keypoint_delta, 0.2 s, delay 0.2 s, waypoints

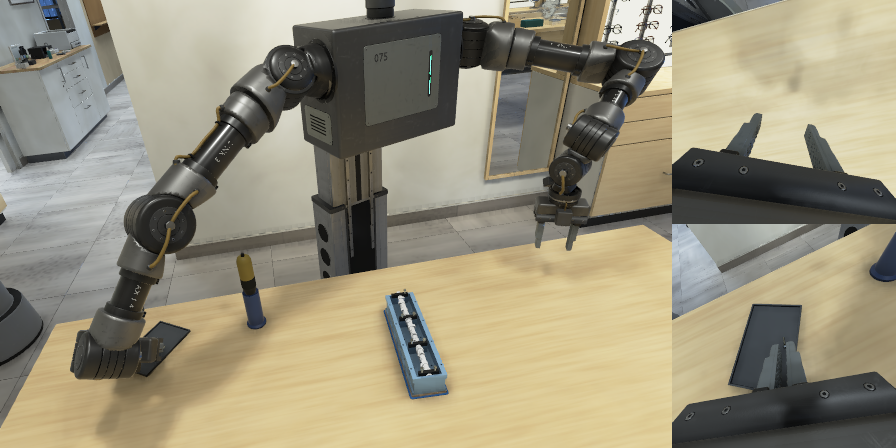R -457 708 701, 5 70 71, 100 1 -8, 8. L 506 628 912, 0 100 0, 97 0 -25, 60. Base. Camera 744, -3 51 86, 100 7 0

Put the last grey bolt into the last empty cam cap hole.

R501512515497500501506499500 L500500500 B500500500
